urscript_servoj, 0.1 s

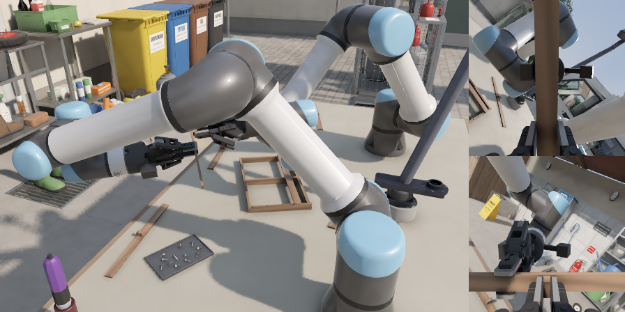R joints 51 40 98 224 108 -32, 501 219 1036, 83 55 -8, 50 -67 55, 7. L joints -11 43 69 17 68 55, 519 277 1006, -84 -54 7, -25 49 83, 20. Camera 72 1046 1454, 34 -82 -47, -93 -38 -2
servoj([0.8890, 0.7021, 1.7102, 3.9011, 1.8795, -0.5555]) # right
rq_move(235) # right
servoj([-0.1843, 0.7534, 1.1957, 0.3052, 1.1871, 0.9617]) # left
rq_move(196) # left

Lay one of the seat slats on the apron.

servoj([0.8889, 0.7022, 1.7100, 3.9012, 1.8799, -0.5563]) # right
rq_move(255) # right
rq_move(134) # left
